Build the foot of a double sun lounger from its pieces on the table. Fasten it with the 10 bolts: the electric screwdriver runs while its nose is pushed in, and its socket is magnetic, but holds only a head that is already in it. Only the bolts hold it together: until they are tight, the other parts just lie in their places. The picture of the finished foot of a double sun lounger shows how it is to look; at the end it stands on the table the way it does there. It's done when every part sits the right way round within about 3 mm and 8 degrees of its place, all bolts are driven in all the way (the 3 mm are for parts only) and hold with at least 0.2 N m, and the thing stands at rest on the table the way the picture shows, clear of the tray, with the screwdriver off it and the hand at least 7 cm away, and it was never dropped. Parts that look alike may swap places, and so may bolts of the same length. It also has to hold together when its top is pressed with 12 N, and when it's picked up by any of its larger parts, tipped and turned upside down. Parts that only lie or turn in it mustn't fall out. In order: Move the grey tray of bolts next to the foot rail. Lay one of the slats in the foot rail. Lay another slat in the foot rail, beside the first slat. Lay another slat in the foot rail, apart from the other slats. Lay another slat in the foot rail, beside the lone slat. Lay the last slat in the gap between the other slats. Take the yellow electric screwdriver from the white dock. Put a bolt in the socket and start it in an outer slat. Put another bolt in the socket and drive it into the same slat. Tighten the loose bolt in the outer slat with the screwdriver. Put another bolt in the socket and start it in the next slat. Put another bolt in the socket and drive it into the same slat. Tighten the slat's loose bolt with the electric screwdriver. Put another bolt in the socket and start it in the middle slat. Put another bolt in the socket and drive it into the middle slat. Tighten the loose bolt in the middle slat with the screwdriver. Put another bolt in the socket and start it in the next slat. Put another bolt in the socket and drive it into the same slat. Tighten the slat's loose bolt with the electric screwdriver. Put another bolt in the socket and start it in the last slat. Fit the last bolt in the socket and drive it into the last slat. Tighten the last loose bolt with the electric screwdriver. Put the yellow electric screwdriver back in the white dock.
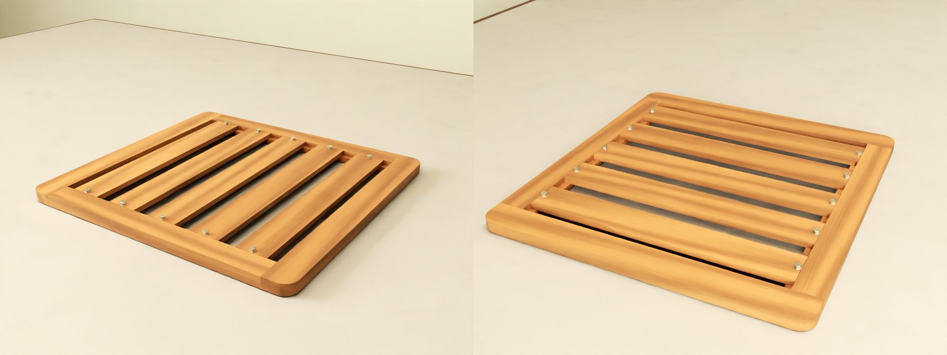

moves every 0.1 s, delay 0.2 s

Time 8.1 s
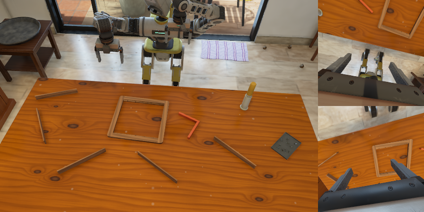C550 R436717511500600500600500492110e417694573 L524703535499600499400499508110e579682570

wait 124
R500497500 L500497500
R500491500e500491500 L500491500e500491500
R500484500e499483500 L500484500e501483500
R500478500e498477500 L500478500e501476500
R500474500e499473500 L500474500e501473500
R500469500e499468500 L500469500e501468499
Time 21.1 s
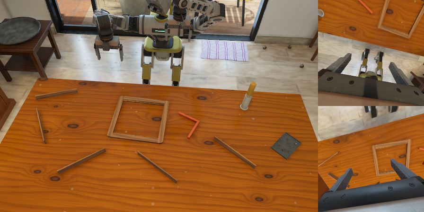C550 R436711511500600500600500492110e417690573 L524698536499600499400499508110e579678570

R500467500e498465500 L500467500e502465498
R500467500e496464499 L500467500e503463497
R500468499e493464497 L500468500e506462495
R500471499e490466496 L499471500e507464493
R500475499e488469496 L499476499e509467490
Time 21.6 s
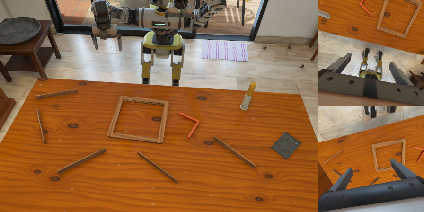C550 R435693512500600499600500492110e420672574 L524680536499600499400499508110e577661572

R501481498e487474496 L500481499e510473489
R501489498e487481496 L500488500e510480489
R500496499e488489497 Le509488491
hold
R500500500
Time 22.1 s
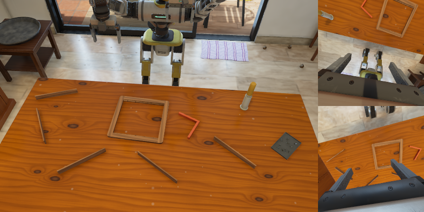C550 R436685511500600500600500492110e417662573 L524671536499600499400499508110e578651570

hold
hold
R500499500
hold
hold
hold
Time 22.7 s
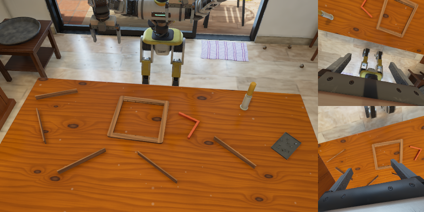C550 R436685511500600500600500492110e417662573 L524672536499600499400499508110e579650570

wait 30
R500502501
R499506504
R497513510500501500500
R495523517500502500500
R494531523500503500500
R493537527500503500500
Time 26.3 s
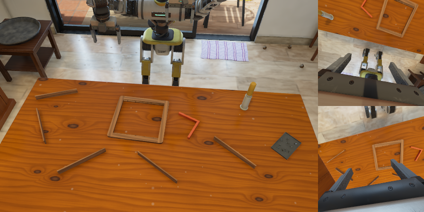C550 R435688513500600500600500491110e413663575 L524672536499600499400499508110e579650570

R493540530500503499500
R493540531500503499500
R493540530501503500500e472518523
R494541530501503500500
R494542530501503500500
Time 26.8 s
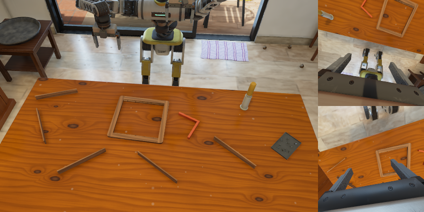C550 R431707528500600499599500486110e393673586 L524671536499600499400499508110e579650570

R493542530500503500500
R493542529500503500500
R494541529501503499500
R495540528501503499500e487518523
R495537526500503500500
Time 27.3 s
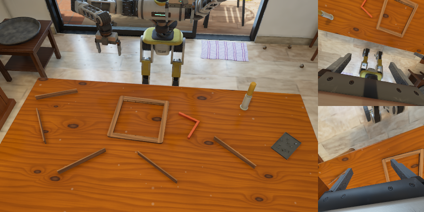C550 R428729543500600499598500480110e381684598 L524672536499600499400499508110e579650570

R495530522500503500500
R497521515
R499513509
hold
hold
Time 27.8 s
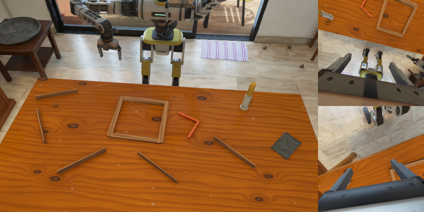C550 R425747556500600500597500475110e376693609 L524671536499600499400499508110e579650570

hold
hold
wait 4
B500500502
R501500499 L502500500 B498500508
R504500495500499500500 L506500501500498500500 B496500517
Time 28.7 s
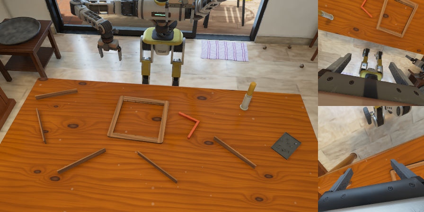C550 R425748557500600500597500475110e376693609 L524671536499600499400499508110e579650570

R509500492500497500500 L512500503500497500500 B494500527
R512500490500496500500 L515500504500496500500 B492500537
R513500489500496500500 L515500504500496500500e512500509 B490500546
R513500490499496500500 L514499505500496500500 B488499554
R513500492499496500500 L513499506500496500500 B486499561
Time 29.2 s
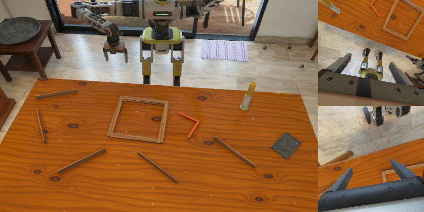C550 R437748549500600500599500488110e380692598 L538672542500600499400500494110e587651579

R512500493500496500500 L512500506500496500500 B485499567
R512500494500497500500 L511500506500496500500e508499509 B484499572
R511500496500497500500 L509500505500497500500 B483499577
R508499497500497500500 L506500505500498500500 B482499580
R507499498 L505500505500498500500 B481499582
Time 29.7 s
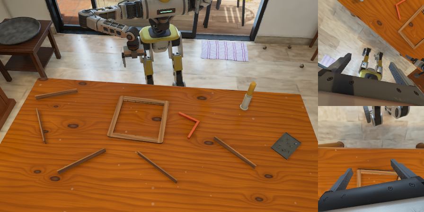C550 R467748541500600500598500519110e397689571 L565672565500600499407499463110e602651613

R505500499 L504500504 B481498582
R502500500 B482498582
B483498580
R499500500 L499500498 B483499577
R497500500 L498500497 B484499573
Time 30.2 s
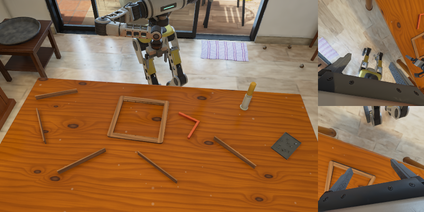C550 R498748544500600500587500550110e424688550 L583672599500600499424499435110e604651656

R494500500500501500500 L497500496500501500500 B485499568
R492500499500502500500 L496500493500502500500 B486499562
R490501498500502500500 L496500491500503500500 B487500555
R488500497500503500500 L496500490500503500500 B490500547
R487500496500504500500e485501504 L496500489500504500500 B492500538
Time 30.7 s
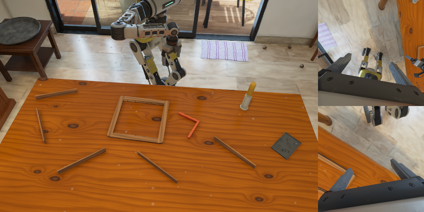C550 R519748553500600500573500569110e446689541 L589672625500600499441499419110e595651688

R486500495500504500500 L495500486501504500500 B494500529
R484500496500504500500 L495500485501504500500 B495500519
R483500496500504500500 L495500485500504500500 B498500509
R484501495500504500500 L495500485500504500500 B502500502
R486501496500504500500 L496500487500504500500 B510500500
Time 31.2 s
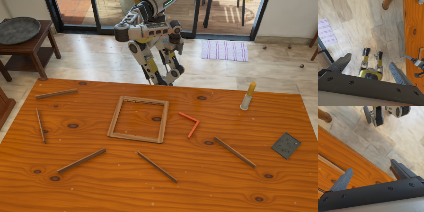C550 R521748556500600500569500572110e451691540 L588672632500600499445499417110e586650697

R491500497 L498500491 B520500500
R497500499500501500500 L500501495500501500500 B530500500
R500501499 B538500500
B545500500
B552500500
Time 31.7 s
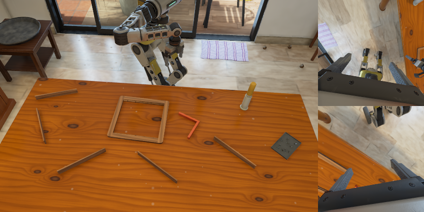C550 R523748549501600500573500569110e450694537 L593671622500600499441499419110e591650688

B559500500
B564500500
B567500500
R500500500 B569500499
R499500500 L500500499 B571500499
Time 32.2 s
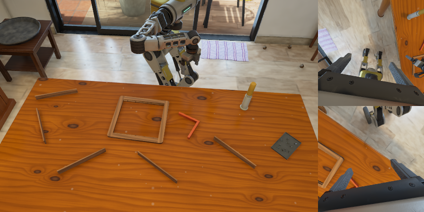C550 R547748531500600500573500569110e473694519 L618672604500600499441499419110e614650670

L500500499 B571500500
L500500500 B569500500
B566500500
R500499500 B562500500
B557500500
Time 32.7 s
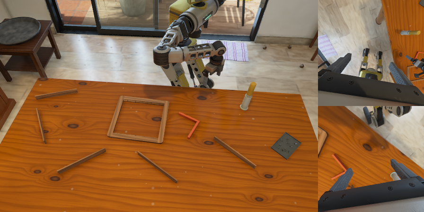C550 R577748509500600500573500569110e503694497 L648672581500600499441499419110e644650648

B551500499
B544500499
B536500500
B528500500
B519500500
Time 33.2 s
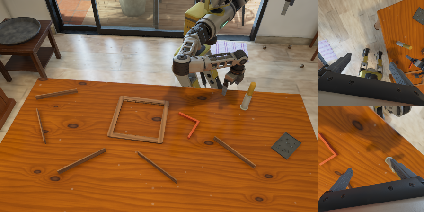C550 R599748492500600500573500568110e526694480 L670672564500600499441499420110e668650630

B509500500
L499500500 B502500498
R496500500500501500500 L498500498499501499500 B499500491
R492500499500502500500 L497500494500502500500 B500500482
R488500497500503500500 L495500489500503500500 B501500474
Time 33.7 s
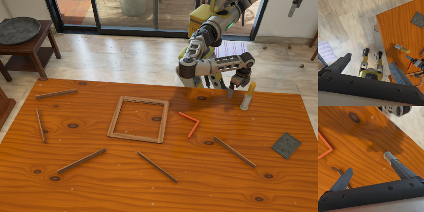C550 R604748488500600500573500568110e533694474 L675671560500600499440499420110e675650624

R487500497500504500500 L494500487500504500500 B502500466
R486500499500504500500 L494500488500504500500 B502500458
R486500499500504500500 L494500489500504500500 B502500450
R486500499500503500500 L493500489500504500500 B502500443
R487500500500503500500 L493500490500503500500 B502499438
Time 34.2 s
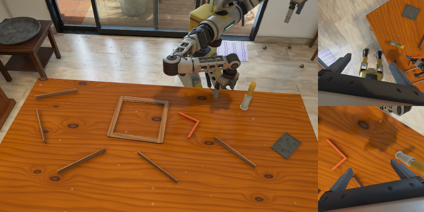C550 R584748485500600500584500554110e515697482 L667671543500600499427499432110e676650610

R488500501500503500500 L494500492500503500500 B502499432
R489500501500503500500 L494500493500503500500 B502500427
R491500502500503500500 L494500494 B502500423
R493500503 L495500496500502500500 B502500421
R494500502500502500500 L495500496 B502500418
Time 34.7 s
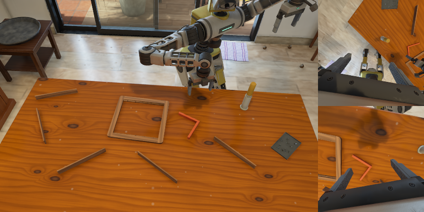C550 R551748488501600500597499526110e485701506 L648671518500600499409499458110e673650581

R495500502 L496500497499502500500 B502500416
R496500502 L497500498 B502500415
R497500502 L498500499 B503500416
R499500501 L499500500 B503500417
R501500499 B502500419
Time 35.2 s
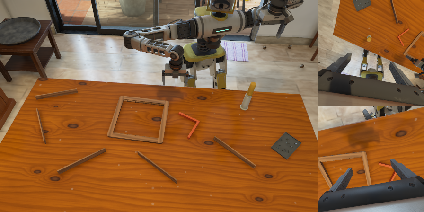C550 R518748503501600500600499493110e462703541 L620671500499600499401499490110e663650552

R502500498 L502500501 B502499422
R503500498 L504500502500499500500 B502499425
R504500496500499500500 L505500501500498500500 B502500430
R505500495500498500500 L507500500500498500500 B502500435
R506500494500497501500 L509500501500498500500 B502500441
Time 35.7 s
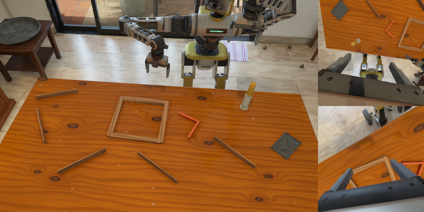C550 R495748523501600500593499464110e452703577 L592672492499600499402499518110e648650529

R506500492 L509500500500497500500 B501500447
R506500490500498500500 L510500500500497500500 B501500455
R506500490500497500500 L511500500500497500500 B501500462
R507500489500496500500 L512500499500497500500 B501500470
R507500488500496500500 L513500499500497500500 B501500478
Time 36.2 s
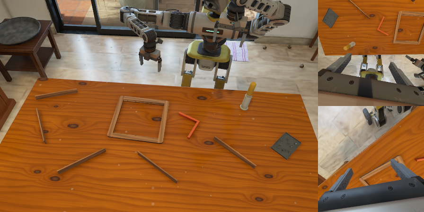C550 R486748537500600500587500450110e451699600 L575671491499600499406499533110e636650514

R507500488500496500500e500489484 L514499500500496500500 B500500487
R507500487500496500500 L514500499500496500500
R507499487500496500500 L513500499500496500500
R506500490 L510501499500497500500
R503500495 L505500500
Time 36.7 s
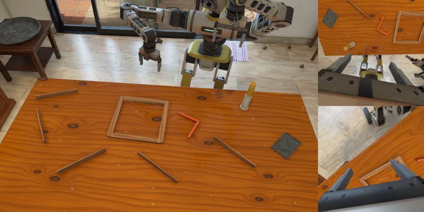C550 R487748535500600500588500453110e451694597 L578671491499600499405499531110e639650511

R501500499500499500500
R501500499
L501500500
hold
L500500500
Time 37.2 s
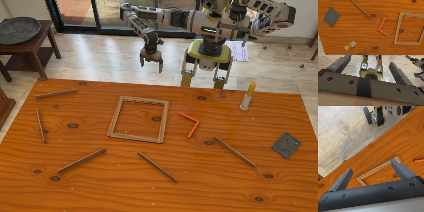C550 R488748533500600500589500454110e451693595 L579671491499600499405499530110e640651511

hold
L500500500
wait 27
L502502499500497500500
L504504497500494500500e505498503
L508509494500486500500e510495507
L511514492500478500500e514493511
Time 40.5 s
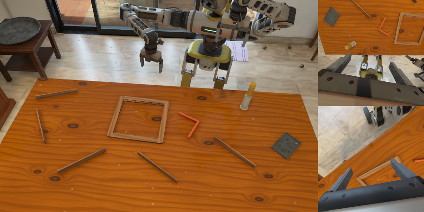C550 R488748533500600500589500454110e451693595 L580672491499600499404499529110e641651511

L514517490500473500500e517495510
L516518489500470500500
L517519488500468500500
L518520488500468500500e517504503
L518519488500468500500
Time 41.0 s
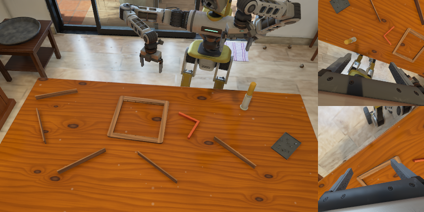C550 R488748533500600500589500454110e451693595 L586679486499600499401499489110e648649515

L518519487500468500500
L517520487500468500500
L518520488500468500500
L517519488499468500500
L516520488499469500500
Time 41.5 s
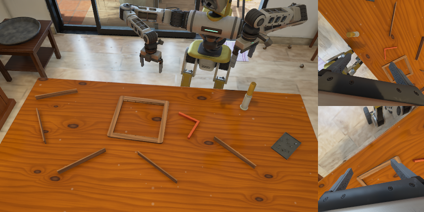C550 R488748533500600500589500454110e451693595 L597691479500600500428499430110e658652516

L516520488500469500500
L518520489500468500500e514512497
L517520489500468500500
L517521488500468500500e512513496
L516520488500468500500e512516495
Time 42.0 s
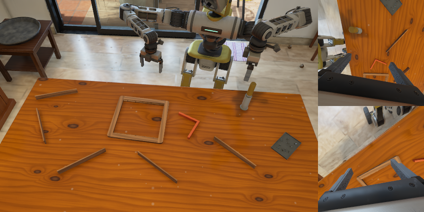C550 R488748533500600500589500454110e451693595 L605701473500600499473499404110e663656516

L517521488500468500500
L517521488500468500500e513517495
L517520489500468500500
L518520489500468500500e511515497
L517520488500468500500e510517496
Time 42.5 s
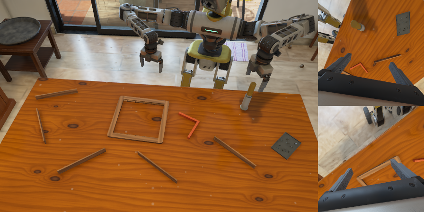C550 R488748533500600500589500454110e451693595 L615713467499600500537500407110e671665513

L517520487499468500500
L517520487500468500500e509517496
L517520488500468500500
L517520488500469500500
L517520488500469499500e506515498
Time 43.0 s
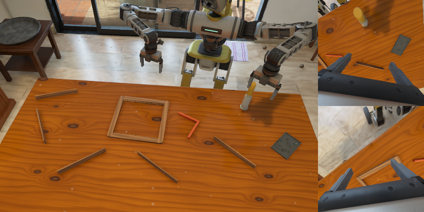C550 R488748533500600500589500454110e451693595 L623722461499600499580500439110e675672512

L517520488500468500500
L517520488500468500500
L517518489499468500500e505512499
L517519490500468500500
L517520490500468500500
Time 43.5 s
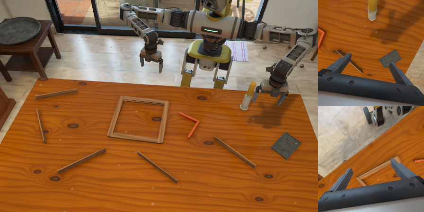C550 R488748533500600500589500454110e451693595 L632733455500600500600500494110e678679511

L517520489500468500500
L516521488500468500500
L516521488500468500500e502514497
L517521488500468499500
L518521488500468499500
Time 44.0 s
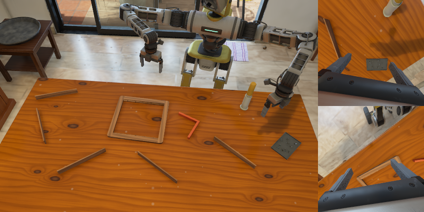C550 R488748533500600500589500454110e451694595 L641744449499600500586501551110e680684510

L517520488499469500500
L517520488499469500500
L518520488500468500500
L517520487500468500500
L517520487500468500500
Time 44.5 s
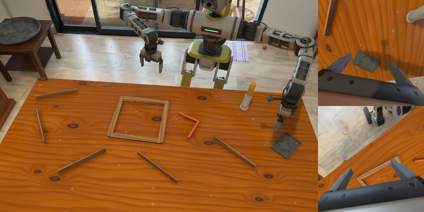C550 R488748533500600500589500454110e451693595 L651755443500600499543501590110e680690508

L518520488500468500500
L518520488500468500500
L518520489500468500500
L518520488499469499500
L517519489499470499500
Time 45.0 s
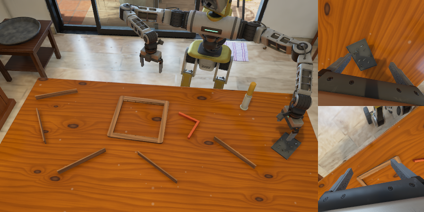C550 R488748533500600500589500454110e451693595 L660766436500600500485500599110e676695504

L514518489500472500500
L511514492500478500500
L507509494500486500500
L504504497499493500500
hold
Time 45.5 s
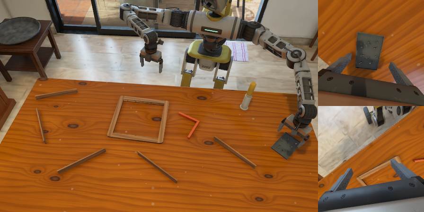C550 R488748533500600500589500454110e451693595 L669775431500600500437500578110e671701500

hold
hold
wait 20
L500501500
L500505500
L501510499
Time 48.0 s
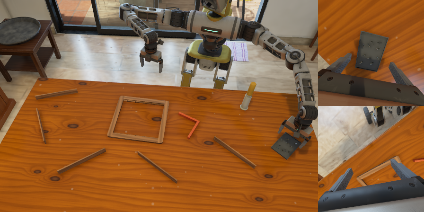C550 R488748533500600500589500454110e451693595 L670776430500600499433501574110e670702500

L501517499
L502521500
L502521500501501500500
L501518500
L500515500500500500500
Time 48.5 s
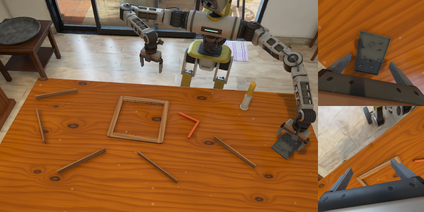C550 R488748533500600500589500454110e451693595 L670784430500600499433501574110e667708498

L501512501
L500508500
L500505500
hold
L500500500
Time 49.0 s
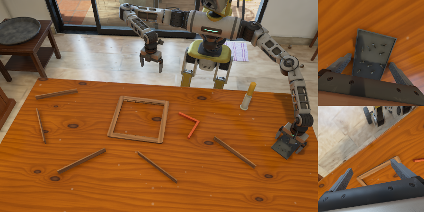C550 R488748533500600500589500454110e451693595 L671790430500600500433500574110e665711497

L500499500500500500470
hold
hold
hold
hold
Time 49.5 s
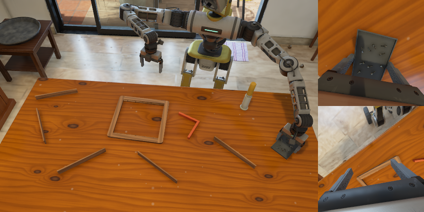C550 R488748533500600500589500454110e451693595 L671791430500600499433501574095e665711497

hold
hold
hold
hold
hold
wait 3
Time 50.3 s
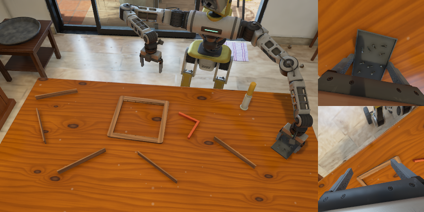C550 R488748533500600500589500454110e451693595 L671791430500600500433501574096e665711497

hold
hold
hold
hold
hold
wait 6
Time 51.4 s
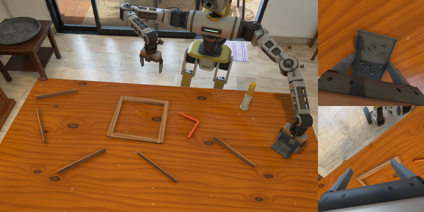C550 R488748533500600500589500454110e451693595 L671791430500600500433501574096e665711497

hold
hold
hold
hold
hold
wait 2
